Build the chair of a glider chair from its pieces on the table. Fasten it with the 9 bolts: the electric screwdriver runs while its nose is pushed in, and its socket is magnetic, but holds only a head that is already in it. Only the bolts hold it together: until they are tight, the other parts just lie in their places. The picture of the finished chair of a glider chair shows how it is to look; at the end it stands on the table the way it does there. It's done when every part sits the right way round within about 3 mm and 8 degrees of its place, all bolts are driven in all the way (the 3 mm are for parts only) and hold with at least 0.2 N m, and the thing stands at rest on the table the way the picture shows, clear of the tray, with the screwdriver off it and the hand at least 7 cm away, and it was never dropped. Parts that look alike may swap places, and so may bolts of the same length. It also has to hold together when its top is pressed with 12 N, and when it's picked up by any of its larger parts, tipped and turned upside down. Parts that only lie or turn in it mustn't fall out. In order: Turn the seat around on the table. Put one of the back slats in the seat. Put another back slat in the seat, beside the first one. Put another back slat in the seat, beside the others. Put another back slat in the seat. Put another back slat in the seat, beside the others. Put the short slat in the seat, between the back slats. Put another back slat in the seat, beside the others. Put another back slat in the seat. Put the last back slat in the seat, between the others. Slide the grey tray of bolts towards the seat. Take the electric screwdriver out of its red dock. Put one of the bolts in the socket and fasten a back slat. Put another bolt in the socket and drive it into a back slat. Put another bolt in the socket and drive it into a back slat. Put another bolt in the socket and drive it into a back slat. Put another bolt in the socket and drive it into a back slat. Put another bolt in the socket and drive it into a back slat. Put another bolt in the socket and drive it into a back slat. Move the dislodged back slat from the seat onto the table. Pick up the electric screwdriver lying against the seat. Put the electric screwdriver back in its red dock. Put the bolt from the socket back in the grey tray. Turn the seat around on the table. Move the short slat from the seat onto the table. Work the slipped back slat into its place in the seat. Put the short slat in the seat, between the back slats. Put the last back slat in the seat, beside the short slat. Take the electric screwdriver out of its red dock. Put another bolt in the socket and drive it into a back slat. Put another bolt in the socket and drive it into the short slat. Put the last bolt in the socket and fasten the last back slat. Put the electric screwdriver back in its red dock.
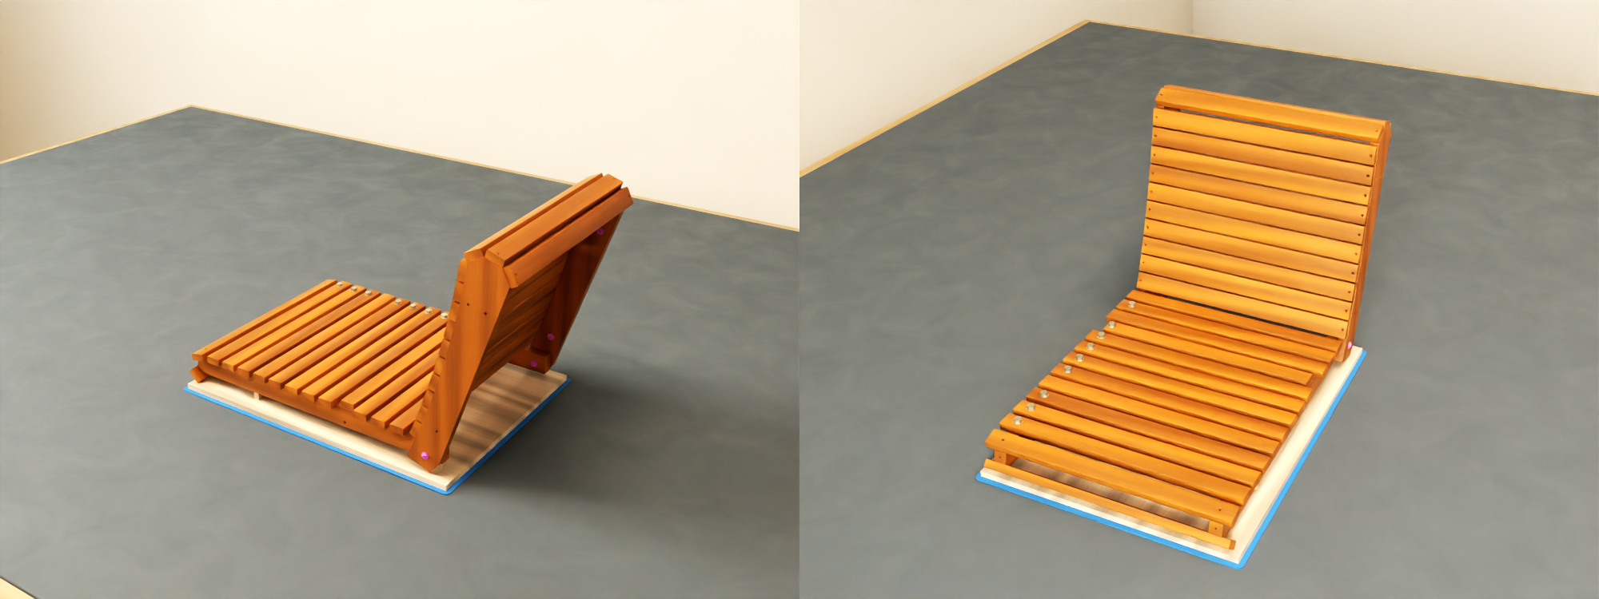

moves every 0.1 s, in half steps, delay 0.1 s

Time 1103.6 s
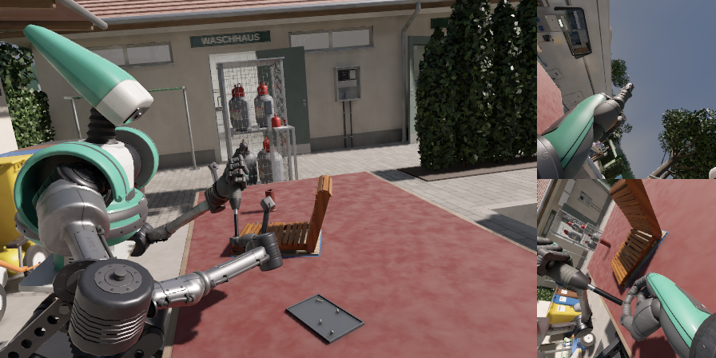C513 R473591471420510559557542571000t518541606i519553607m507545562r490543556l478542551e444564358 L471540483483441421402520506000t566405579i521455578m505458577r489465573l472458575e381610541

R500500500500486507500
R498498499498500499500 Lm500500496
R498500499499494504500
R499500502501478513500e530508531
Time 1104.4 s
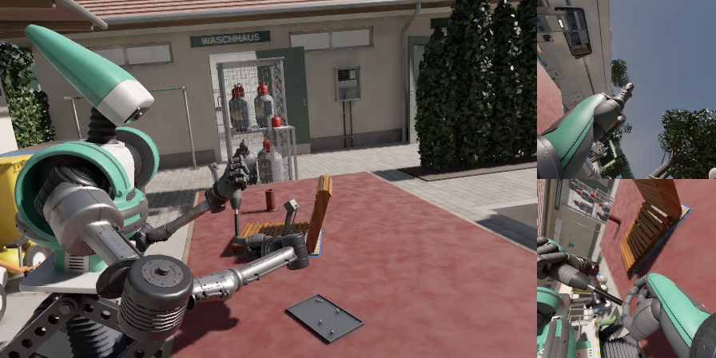C513 R473591471407495535529549582000t518541606i519552607m507545562r490543556l478542551e454569370 L472540483483441421402520506000t566405579i521456578m505458577r489465573l472458575e381610541

hold
hold
R500500500500502500500
hold
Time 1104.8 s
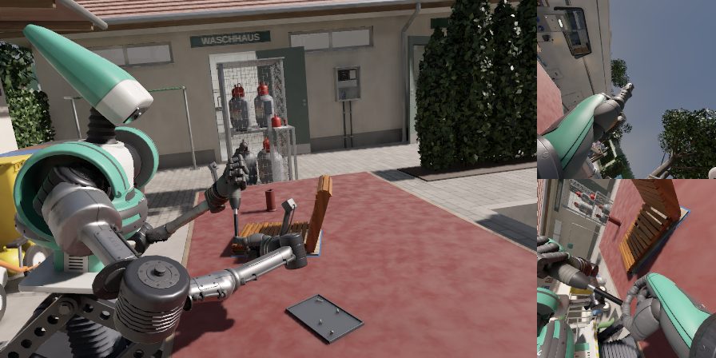C513 R473591470408498538533548582000t518541606i519553607m507545562r490543556l478542551e454569369 L471540483483441421402520506000t566405579i521456578m505458577r489465573l472458575e381610541

hold
hold
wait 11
Ri504483486
hold
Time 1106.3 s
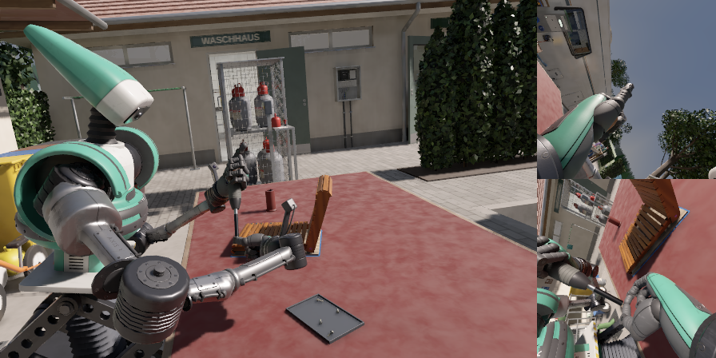C513 R473591470408498539533548581000t518541606i519553607m507545562r490543556l478542551e453569369 L471540483483441421402520506000t566405579i521456578m505458577r489465573l472458575e381610541

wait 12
R500498500
hold
R499498502
hold
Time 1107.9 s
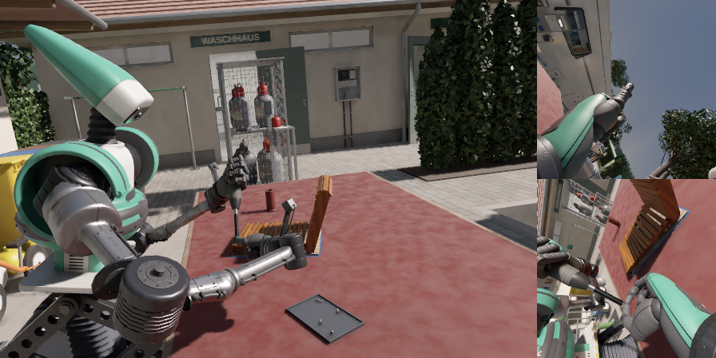C513 R473591470408498539533548581000t518541606i519552607m507545562r490543556l478542551e453569369 L471540483483441421402520506000t566405579i521456578m505458577r489465573l472458575e381610541

Rt501509495i502490493
Rt500501500i500499500
Rt500499500i500501500
Rt500498500i499502500
Rt500497500i499503500
